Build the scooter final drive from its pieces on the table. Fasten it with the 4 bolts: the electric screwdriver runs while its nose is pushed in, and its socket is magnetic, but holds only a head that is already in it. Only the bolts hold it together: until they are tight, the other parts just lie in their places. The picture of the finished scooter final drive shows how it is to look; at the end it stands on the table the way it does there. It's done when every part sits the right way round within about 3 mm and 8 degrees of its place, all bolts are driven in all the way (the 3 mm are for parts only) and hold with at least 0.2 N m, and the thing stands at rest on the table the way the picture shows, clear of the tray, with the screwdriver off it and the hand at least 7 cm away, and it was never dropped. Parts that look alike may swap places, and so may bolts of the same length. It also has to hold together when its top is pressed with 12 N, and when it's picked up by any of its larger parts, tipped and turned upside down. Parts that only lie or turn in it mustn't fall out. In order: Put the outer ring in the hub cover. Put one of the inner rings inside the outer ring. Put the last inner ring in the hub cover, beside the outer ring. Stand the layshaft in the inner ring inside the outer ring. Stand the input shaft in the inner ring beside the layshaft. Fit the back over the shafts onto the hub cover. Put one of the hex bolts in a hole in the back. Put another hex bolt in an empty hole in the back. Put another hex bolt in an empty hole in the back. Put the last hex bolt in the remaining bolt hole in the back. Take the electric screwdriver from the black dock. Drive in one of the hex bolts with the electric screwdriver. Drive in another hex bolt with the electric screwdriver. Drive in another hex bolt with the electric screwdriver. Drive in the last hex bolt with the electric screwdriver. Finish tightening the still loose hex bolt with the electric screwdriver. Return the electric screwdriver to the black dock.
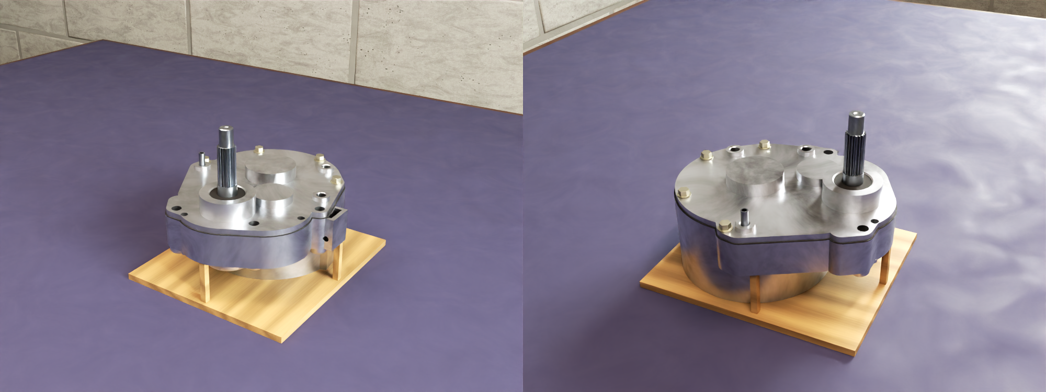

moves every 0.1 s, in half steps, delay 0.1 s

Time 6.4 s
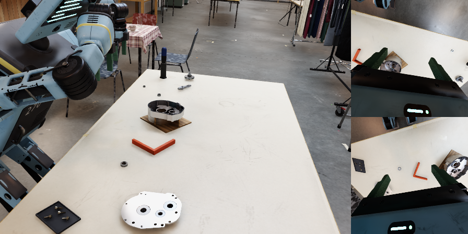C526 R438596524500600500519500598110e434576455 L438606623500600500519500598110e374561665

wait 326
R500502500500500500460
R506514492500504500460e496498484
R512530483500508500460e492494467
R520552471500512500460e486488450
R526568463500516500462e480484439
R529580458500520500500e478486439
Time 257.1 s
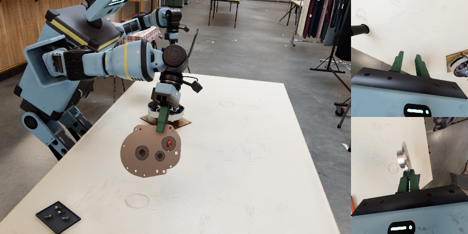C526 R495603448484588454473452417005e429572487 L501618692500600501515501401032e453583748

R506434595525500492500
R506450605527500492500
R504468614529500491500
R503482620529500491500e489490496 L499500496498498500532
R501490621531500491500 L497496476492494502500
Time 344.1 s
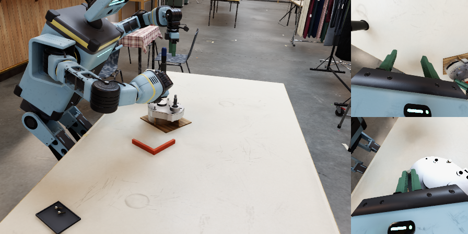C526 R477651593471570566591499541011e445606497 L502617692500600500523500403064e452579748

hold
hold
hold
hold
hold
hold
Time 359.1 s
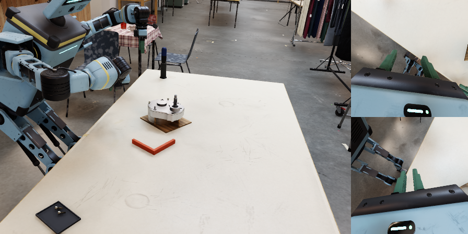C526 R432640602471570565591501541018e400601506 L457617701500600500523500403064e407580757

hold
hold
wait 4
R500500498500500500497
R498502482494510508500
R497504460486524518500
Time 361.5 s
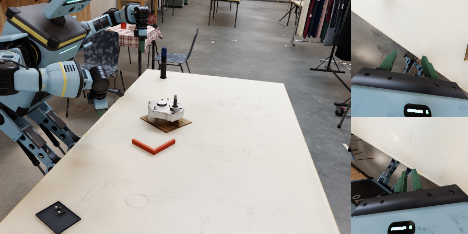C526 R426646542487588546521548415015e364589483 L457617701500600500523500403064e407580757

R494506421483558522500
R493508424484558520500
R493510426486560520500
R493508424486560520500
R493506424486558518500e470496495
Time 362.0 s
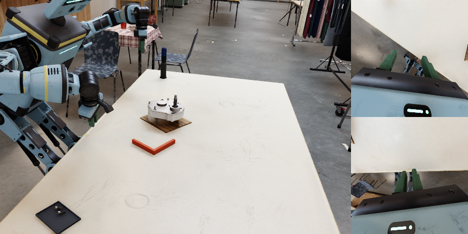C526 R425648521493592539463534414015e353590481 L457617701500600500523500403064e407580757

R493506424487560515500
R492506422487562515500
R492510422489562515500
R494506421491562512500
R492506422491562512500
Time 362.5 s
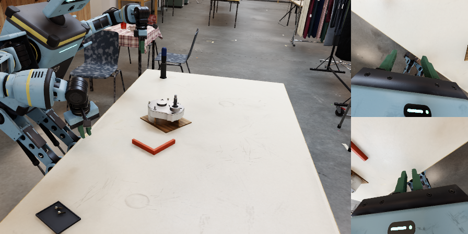C526 R423650497500595530414515452015e346591480 L457617701500600500523500403064e406579757

R493506426491562512500
R493508424492562510500
R494510421494562510500
R494508419494564508500
R494506421494564508500
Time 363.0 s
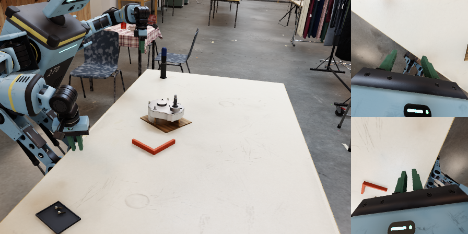C526 R421652478505597523400505502015e342592480 L457617701500600500523500403064e406579757

R493506424495564505500
R493506426497562505500
R493504424497564503500
R495502423499564502500
R492504422499564502500
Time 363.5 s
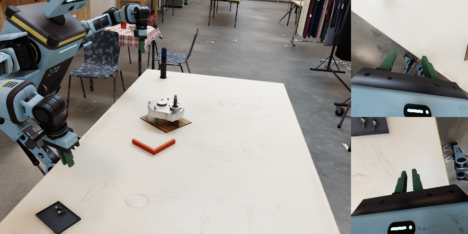C526 R419654455513598514423501564015e342593480 L457617701500600500523500403064e406579757

R495504423500562500500
R497502449500542500500e510492500
R500502482 Le502506500
R501500498e500496500
R498502500498500500500
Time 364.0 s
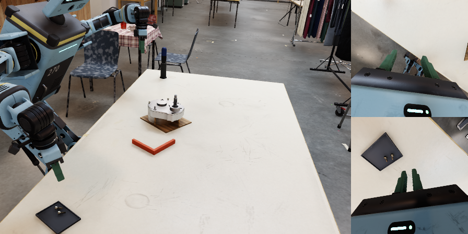C526 R418655444515598510446500584015e345592480 L457618701500600500523500403064e407579757

hold
R498502500500500500500
hold
R499500488500510500500
R496504458502534500500
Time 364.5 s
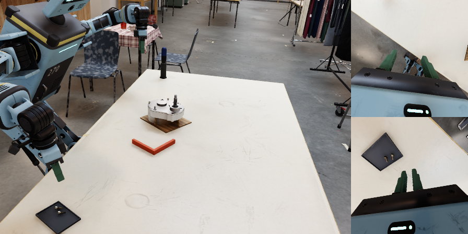C526 R418654444516598509447501585015e344592480 L457617701500600500523500403064e407579757

R496516437501552498500
R500534438501552498500
R506544454501540498500
R507542476501520498500
R506534490500506498500
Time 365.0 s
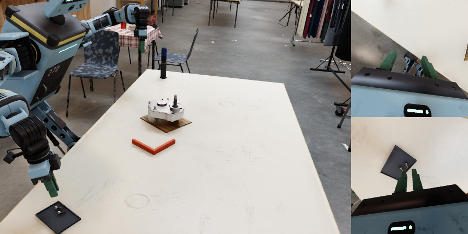C526 R418662430520598504484499599015e352594481 L457617701500600500523500403064e407579757

R503518495
hold
hold
hold
hold
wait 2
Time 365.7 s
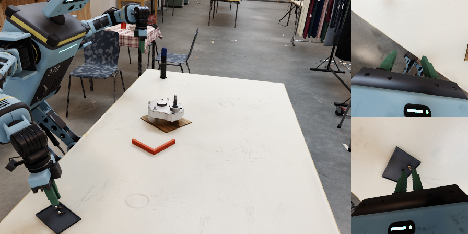C526 R419665430521598503485500599015e353595481 L457617701500600500523500403064e407579757

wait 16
R498502500
R494506501
R492510500500498500500
R492510500500496500500
R492508500
R494508499500498500500
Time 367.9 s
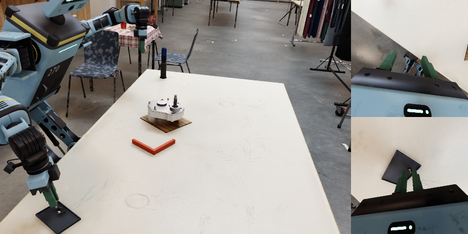C526 R417667430521598504483500599015e352596480 L457617701500600500523500403064e407579757

R498510500
R502512501
R502512501
R502512500
R502512500
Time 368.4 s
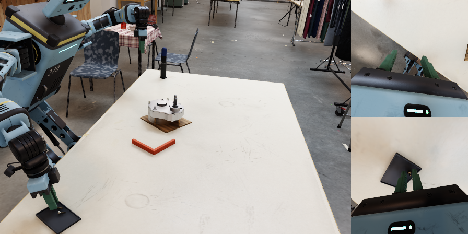C526 R417670430521598504482500598015e353597481 L457617701500600500523500403064e407579757

R502512500
R504510501
R504506501500498500500
hold
hold
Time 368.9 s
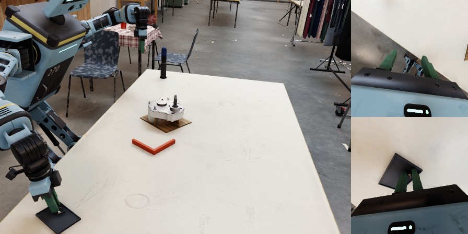C526 R418672430520598504481500598015e354598481 L457617701500600500523500403064e407579757

hold
hold
hold
hold
hold
hold
hold
R500500500500500500485
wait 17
R500494500
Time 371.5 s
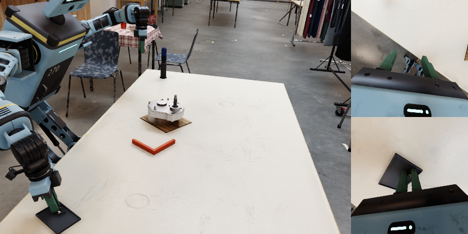C526 R417672430520598504481500598011e354598481 L457617701500600500523500403064e407579757

R500476502
R503458512500494498500
R511448530499482496500
R520450551498468492500
R531466571497452486500
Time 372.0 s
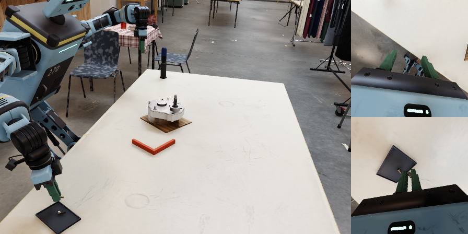C526 R421661438524597506464503593011e348594480 L457617701500600500523500403064e407579757

R538478584496442482500
R539484590494440481500
R540484591494442481500
R538484592491442479500
R538484592489442478500
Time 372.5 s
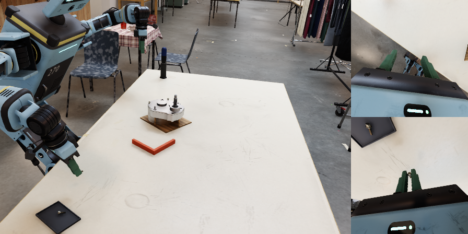C526 R430657460534593515425517564011e340594480 L457617701500600500523500403064e407579757

R537488590488442476500
R539488590488444474500
R539490590486444475500e502494500
R537488590484446473500
R539484590483446471500
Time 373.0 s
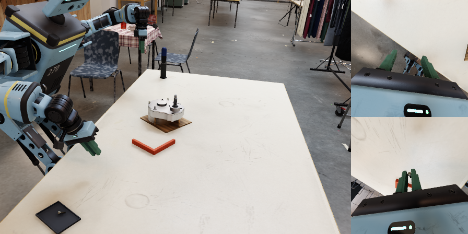C526 R441653485545586524411543514011e340593480 L457617701500600500523500403064e406578757

R539482590481448472500
R540482591481450470500
R540482591478450468500e525494500
R540484591478450468500
R542482591476452467500
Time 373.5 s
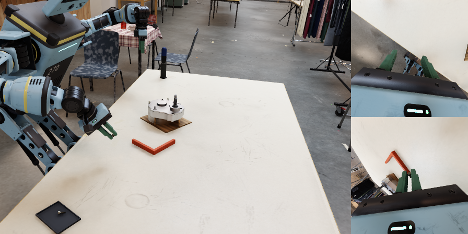C526 R452649510555577532432564464011e346593480 L457617701500600500523500403064e406578757

R539486590476454467500
R539482590473456465500e542496505
R537484590473458463500
R539482588473458463500
R541482589471458464500
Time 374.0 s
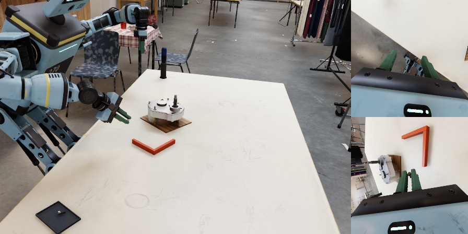C526 R462644534564566539478565427011e358593482 L457617701500600500523500403064e407579757

R541484589469460462500e559496517
R539484590468462460500
R537484590468464460500
R535488590468466460500e561514525
R537486590468468458500
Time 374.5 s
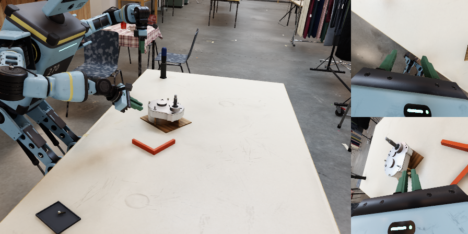C526 R473640559571554546528538412011e375594487 L457617701500600500523500403064e406579757

R539486588465470457500
R537492580468472458500e555526534
R529514563474478467500
R519534545482486477500e526554525
R507542523491494488500e507562515
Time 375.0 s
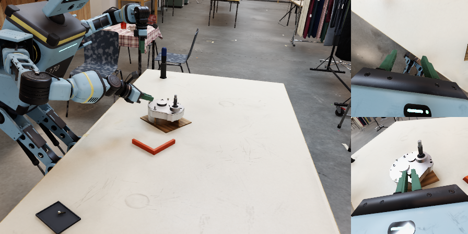C526 R481642579576542550555501416011e388604496 L457617701500600500523500403064e406579757

R499534506497498497500e497548505
R500516498
R500504500500500500500
hold
hold
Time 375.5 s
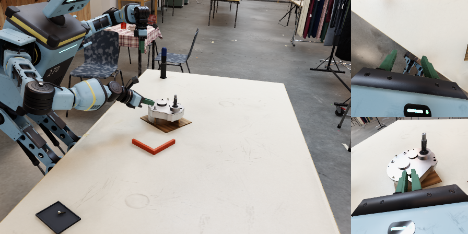C526 R481646580576541550555499417011e387610497 L457617701500600500523500403064e407579757

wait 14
R500502498
R500508498
R500516498
R500516500e495522503
R502510500
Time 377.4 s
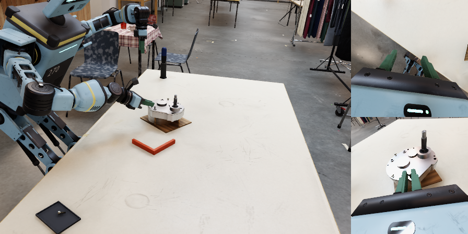C526 R481649579576542550555499417011e387613497 L457617701500600500523500403064e407579757

R500506498e494516501
R500506498
R500504500
hold
hold
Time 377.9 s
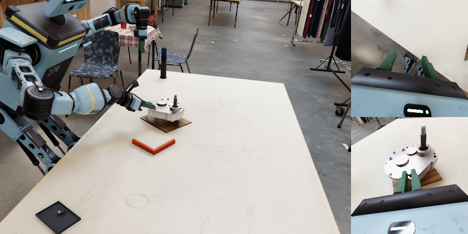C526 R481650579576542550555499417011e386615497 L457617701500600500523500403064e407579757

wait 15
R500500500500500500514
R500500500500500500507
hold
hold
hold
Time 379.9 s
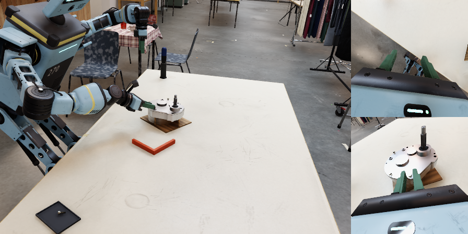C526 R481650579576542550555499417018e386615497 L457617701500600500523500403064e407579757

hold
hold
hold
hold
hold
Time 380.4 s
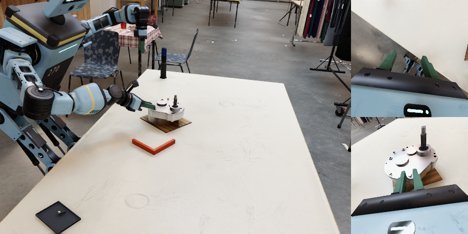C526 R481650579576542550555499417018e386615497 L457617701500600500523500403064e407579757

hold
hold
hold
hold
hold
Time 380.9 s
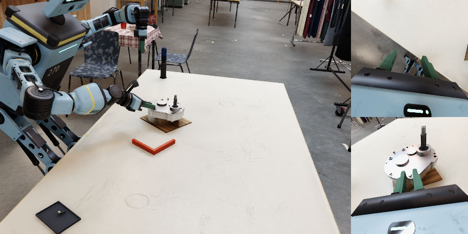C526 R481650579576542550555499417018e386615497 L457617701500600500523500403064e407579757

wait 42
R500498500
R500486500
R500472500
R500460500
R500454500
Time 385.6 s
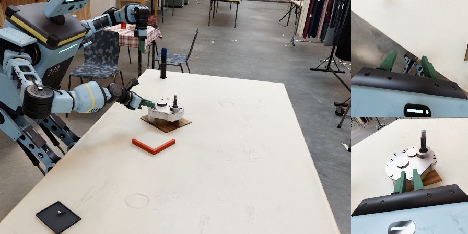C526 R481646579576541550555499417018e386612496 L457617701500600500523500403064e407579757

R500460500
R500470500
R500484500
hold
hold
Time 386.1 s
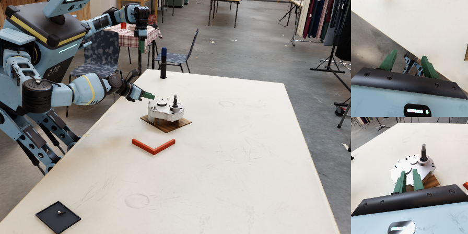C526 R481638579576542550555499417018e387608496 L457617701500600500523500403064e407579757

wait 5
B500499500
B500493500
B500484500
B500477500
B500473500
B500475500
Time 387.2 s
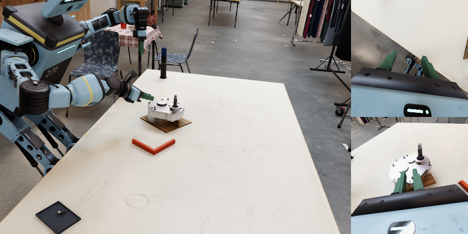C526 R480638572576542550555499417018e385608487 L455617694500600500523500403064e405579748

B500480500
B500489500
hold
hold
hold
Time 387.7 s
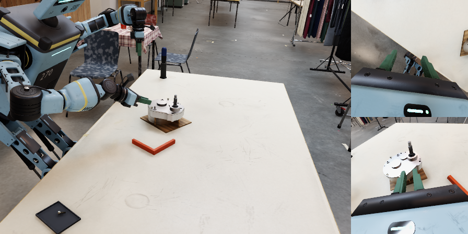C526 R478638565576541550555499417018e384608481 L454617686500600501523500403064e404579743

hold
hold
hold
R500500500
hold
hold
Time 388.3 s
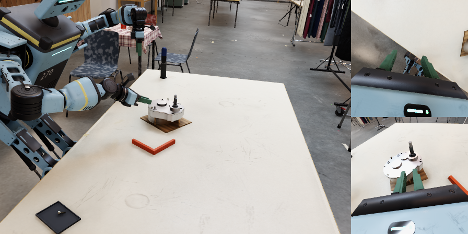C526 R478638565576542550555499417018e384608482 L454617687500600500523500403064e404579743

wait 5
R497500495503502503497
R489504478510506510500
R479506455519514520500
R472508431528522531500
R466510415533526537500e442474464
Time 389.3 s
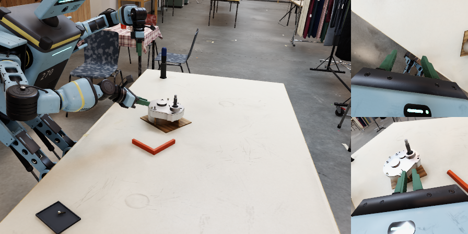C526 R475639558575545549548514414015e377606477 L454617687500600500523500403064e404579743

R463512412536530541500
R461512412536532541500
R463512412536534539500
R463514410536536539500e439480477
R460514409534536539500
